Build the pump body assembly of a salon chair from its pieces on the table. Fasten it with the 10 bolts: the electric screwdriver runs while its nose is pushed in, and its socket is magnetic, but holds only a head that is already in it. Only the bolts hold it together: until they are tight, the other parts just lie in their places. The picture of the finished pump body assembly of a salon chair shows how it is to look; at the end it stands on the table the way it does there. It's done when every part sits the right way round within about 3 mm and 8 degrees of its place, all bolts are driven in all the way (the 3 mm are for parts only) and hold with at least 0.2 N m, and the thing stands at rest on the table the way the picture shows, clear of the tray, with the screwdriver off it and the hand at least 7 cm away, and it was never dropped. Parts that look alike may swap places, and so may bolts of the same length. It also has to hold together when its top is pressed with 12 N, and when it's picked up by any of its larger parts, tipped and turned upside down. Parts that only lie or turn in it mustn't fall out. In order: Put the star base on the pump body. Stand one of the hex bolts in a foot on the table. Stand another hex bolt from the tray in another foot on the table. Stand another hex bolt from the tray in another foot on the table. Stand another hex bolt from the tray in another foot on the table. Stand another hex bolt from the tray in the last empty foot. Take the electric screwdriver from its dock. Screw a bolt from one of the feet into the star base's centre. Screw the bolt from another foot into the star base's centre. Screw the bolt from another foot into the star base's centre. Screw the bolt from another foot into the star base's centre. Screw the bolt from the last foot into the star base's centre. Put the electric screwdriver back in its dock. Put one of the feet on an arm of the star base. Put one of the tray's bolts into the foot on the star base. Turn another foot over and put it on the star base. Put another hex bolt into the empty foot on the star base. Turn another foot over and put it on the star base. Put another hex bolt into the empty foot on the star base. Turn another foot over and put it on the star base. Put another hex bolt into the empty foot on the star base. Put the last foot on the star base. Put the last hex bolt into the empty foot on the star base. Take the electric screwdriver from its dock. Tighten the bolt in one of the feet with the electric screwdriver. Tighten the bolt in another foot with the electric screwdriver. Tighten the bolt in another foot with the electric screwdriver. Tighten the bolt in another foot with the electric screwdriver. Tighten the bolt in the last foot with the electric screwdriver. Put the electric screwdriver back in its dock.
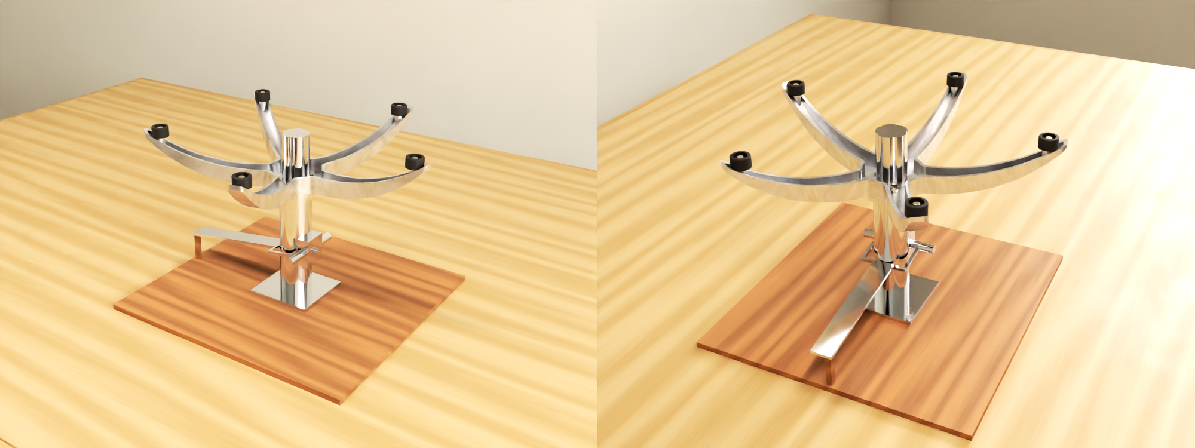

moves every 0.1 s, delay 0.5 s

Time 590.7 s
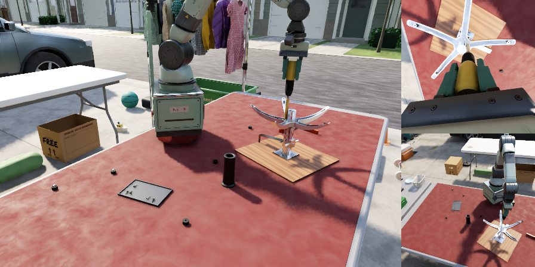C523 R583555516501600499406501533034e515457540

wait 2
R500500500
R500502500
R500503500
R500503500
R500502500
R500502501
R500503501
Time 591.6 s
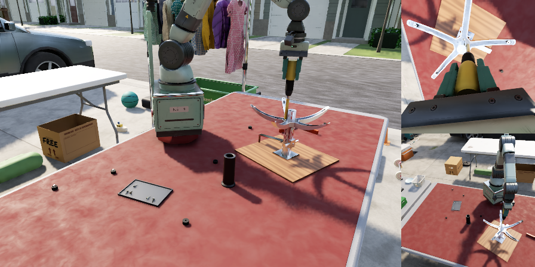C523 R583555516501600499406501533034e515457540

R500503500
R500503500
R500502500
R500499500
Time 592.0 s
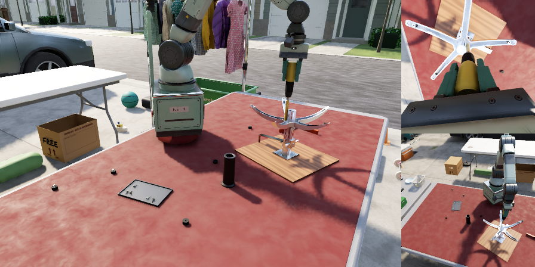C523 R583557516501600499406501533034e516458540

hold
hold
hold
hold
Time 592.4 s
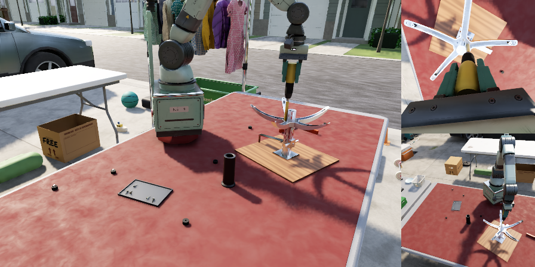C523 R583558516501600499406501533034e516458540

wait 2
R500502500
R500504500
R500506500
hold
R500504500
R500504500
hold
R500504500
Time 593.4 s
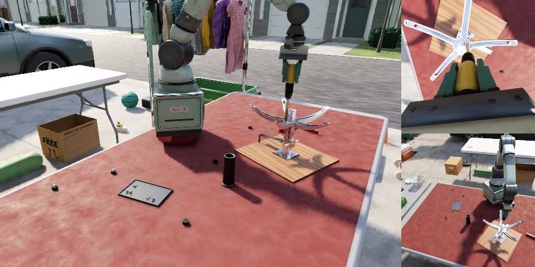C523 R583558516501600499406501533034e516458540

R500504500
R500505500
hold
hold
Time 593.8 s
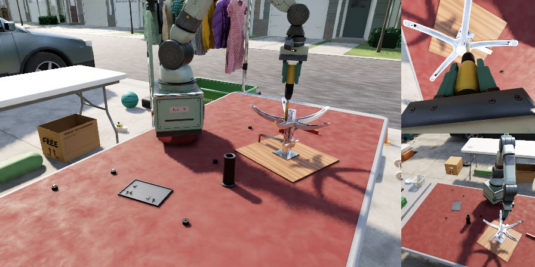C523 R583559516501600499406501533034e517458540

hold
R500505500
hold
hold
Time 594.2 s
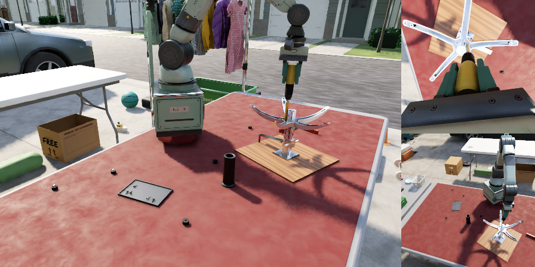C523 R583559516501600499405501533034e517458540

hold
hold
R500505500
hold
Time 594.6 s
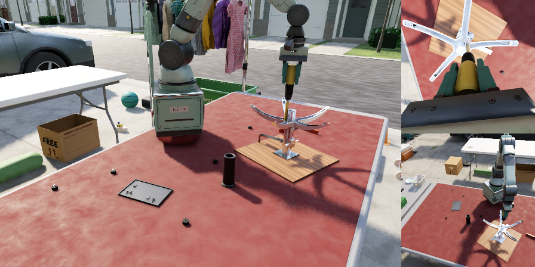C523 R583559516501600499406501533034e517458540

hold
hold
hold
hold
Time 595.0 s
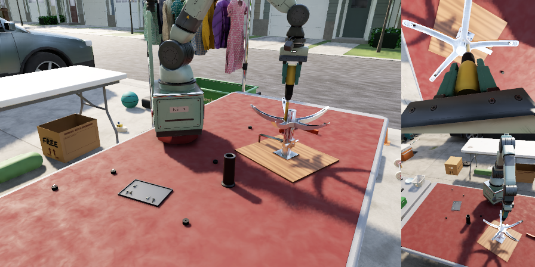C523 R583559516501600500406501533034e517458540

hold
R500505500
hold
hold
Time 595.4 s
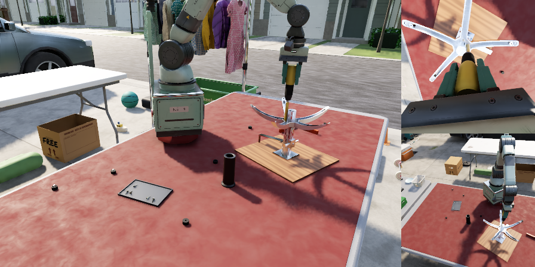C523 R583560516501600500406501533034e517458539

hold
hold
hold
hold
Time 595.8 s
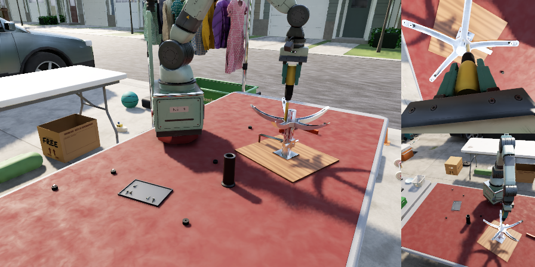C523 R583560516501600500406501533034e517458539

hold
R499504500
hold
R500505500
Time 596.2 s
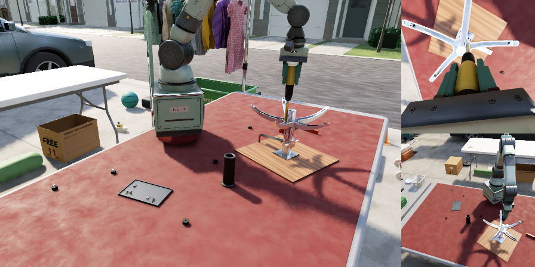C523 R583560516501600499405501533034e517458540

hold
R500504500
hold
hold
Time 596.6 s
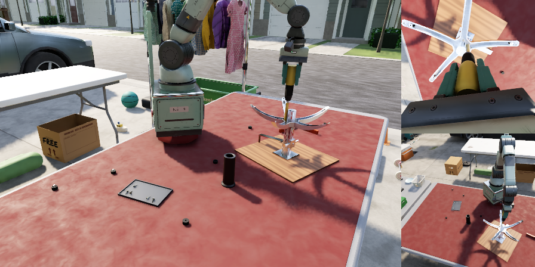C523 R583560516501600500406501533034e517458539

hold
hold
hold
hold
